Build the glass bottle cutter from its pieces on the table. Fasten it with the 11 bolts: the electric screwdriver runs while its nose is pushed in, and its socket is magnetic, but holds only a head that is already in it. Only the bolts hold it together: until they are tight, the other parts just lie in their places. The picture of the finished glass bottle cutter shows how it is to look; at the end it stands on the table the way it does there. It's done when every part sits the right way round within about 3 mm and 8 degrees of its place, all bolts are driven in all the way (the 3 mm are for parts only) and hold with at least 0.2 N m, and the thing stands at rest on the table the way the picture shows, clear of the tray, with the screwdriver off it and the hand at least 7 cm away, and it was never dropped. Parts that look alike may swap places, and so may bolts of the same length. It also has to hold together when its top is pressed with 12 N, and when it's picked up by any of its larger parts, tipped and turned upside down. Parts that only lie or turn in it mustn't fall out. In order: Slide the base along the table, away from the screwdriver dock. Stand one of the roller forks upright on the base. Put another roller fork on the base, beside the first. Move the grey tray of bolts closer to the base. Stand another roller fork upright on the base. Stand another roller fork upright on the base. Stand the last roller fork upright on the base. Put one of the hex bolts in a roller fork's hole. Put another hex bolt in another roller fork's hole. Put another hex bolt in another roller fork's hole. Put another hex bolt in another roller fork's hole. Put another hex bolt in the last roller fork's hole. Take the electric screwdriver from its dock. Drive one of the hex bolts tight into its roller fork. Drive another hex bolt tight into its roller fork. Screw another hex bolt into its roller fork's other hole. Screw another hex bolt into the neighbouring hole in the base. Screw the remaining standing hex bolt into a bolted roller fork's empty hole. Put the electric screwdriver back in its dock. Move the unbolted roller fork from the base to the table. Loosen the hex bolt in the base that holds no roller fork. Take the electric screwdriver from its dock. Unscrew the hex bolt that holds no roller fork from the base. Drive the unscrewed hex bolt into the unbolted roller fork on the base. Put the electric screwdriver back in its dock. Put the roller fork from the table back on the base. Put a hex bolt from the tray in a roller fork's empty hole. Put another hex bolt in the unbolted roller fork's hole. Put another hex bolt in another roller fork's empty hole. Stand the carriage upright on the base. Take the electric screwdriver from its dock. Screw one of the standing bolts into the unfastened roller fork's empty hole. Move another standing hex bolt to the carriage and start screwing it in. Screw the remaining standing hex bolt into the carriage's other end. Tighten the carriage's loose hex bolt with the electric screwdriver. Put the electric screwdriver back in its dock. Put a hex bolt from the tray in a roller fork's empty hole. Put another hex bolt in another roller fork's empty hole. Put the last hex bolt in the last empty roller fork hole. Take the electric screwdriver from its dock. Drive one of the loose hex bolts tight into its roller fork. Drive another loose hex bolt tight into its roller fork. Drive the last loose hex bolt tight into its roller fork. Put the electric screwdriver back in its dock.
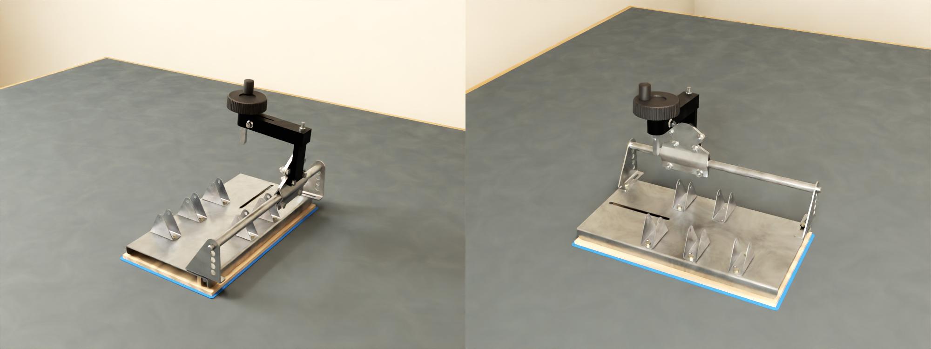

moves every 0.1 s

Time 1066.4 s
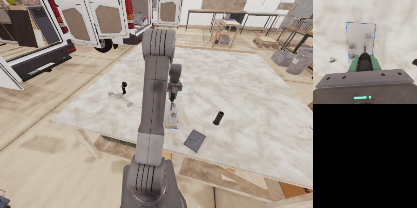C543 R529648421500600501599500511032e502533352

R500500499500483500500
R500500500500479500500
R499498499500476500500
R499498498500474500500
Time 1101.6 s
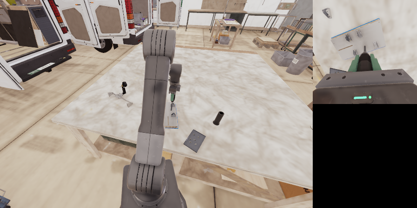C543 R530648421500600500526500596032e502534352

R499499498500475500500
R500499497500475500500
R501499498500474500500
R500499499500474500500
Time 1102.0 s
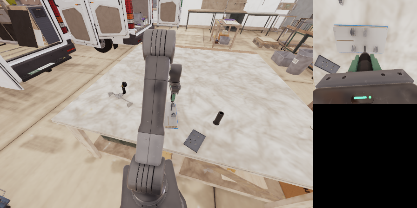C543 R530648420500600500488500599032e502534352

R500499499500471500500
R499500499500461500500
R499500498500451500500
R500500498500446500500
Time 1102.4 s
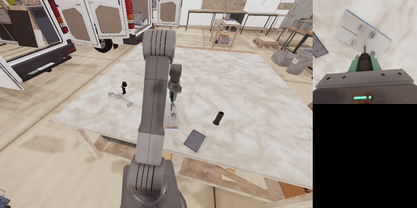C543 R530648421500600499445500584032e502534352

R500501499500446500500
R500501499500446500500
R500501499500446500500
R500501498500446500500
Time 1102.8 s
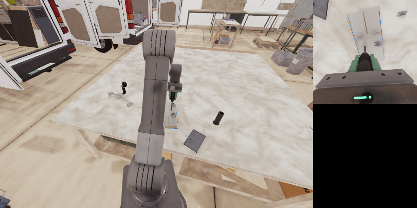C543 R530648421500600499402500519032e502534352

R500501499500446500500
R500500499500445500500
R500500499500445500500
R500500499500446500500
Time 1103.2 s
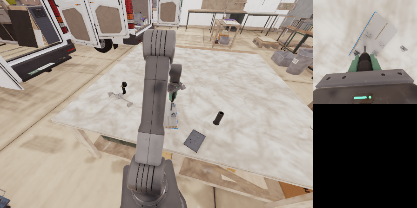C543 R530648421500600499425499434032e502534352

R500500499500446499500
R500500499501446499500
R500500499501446500500
R500500499500446500500
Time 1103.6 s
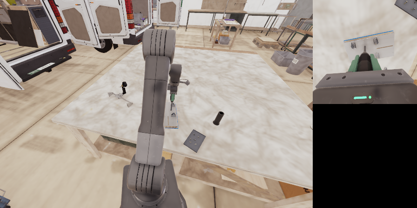C543 R530648421501600500484500401032e502534352

R500500500500445500500
R500500500500445500500
R499498500501446500500
R499498500501446500500
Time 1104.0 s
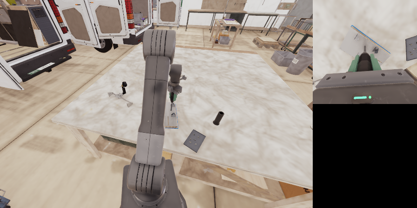C543 R530649421500600500568500427032e502534352

R499499500501453500500
R500499500501473500500
R500499500501491500500
hold
